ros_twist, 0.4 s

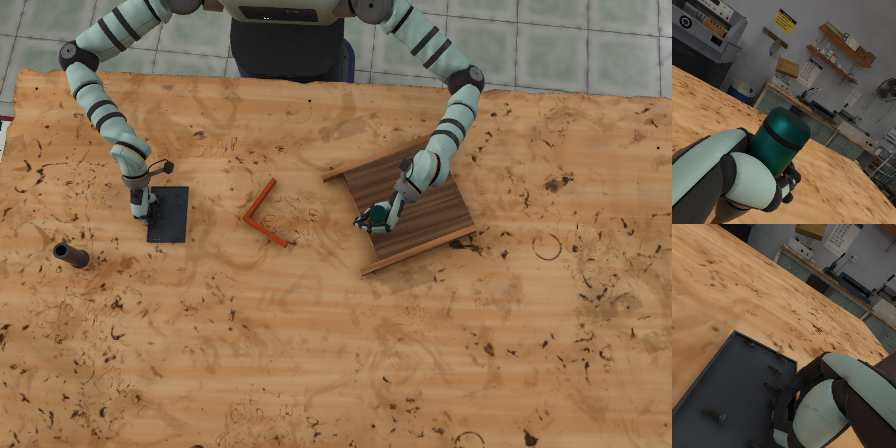R 657 -295 1, 5 21 -98, 97 -25 0, 0, tips 15 33 90, 16 44 92, 5 36 59. L 692 216 169, 15 -97 -19, -98 -17 8, 0, tips 15 -44 99, 20 -45 104, 4 -34 100. Base. Camera 1035 175 1466, -25 -1 -97, -5 100 1

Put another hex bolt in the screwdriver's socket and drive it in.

right_twist: {linear: {x: 0.000, y: 0.000, z: 0.012}, angular: {x: 0.00, y: 0.00, z: 0.00}}
right_gripper: {position: 0.000}
right_thumb: {thumb_x: 0.000, thumb_y: 0.000, thumb_z: 0.000}
right_index: {index_x: 0.000, index_y: 0.000, index_z: 0.000}
right_middle: {middle_x: 0.000, middle_y: 0.000, middle_z: -0.003}
left_twist: {linear: {x: 0.000, y: -0.001, z: -0.003}, angular: {x: 0.00, y: 0.00, z: 0.00}}
left_gripper: {position: 0.000}
left_thumb: {thumb_x: 0.000, thumb_y: 0.000, thumb_z: 0.000}
left_index: {index_x: 0.000, index_y: 0.000, index_z: 0.000}
left_middle: {middle_x: 0.000, middle_y: 0.000, middle_z: 0.000}
cmd_vel: {linear: {x: 0.000, y: 0.000}, angular: {z: 0.000}}
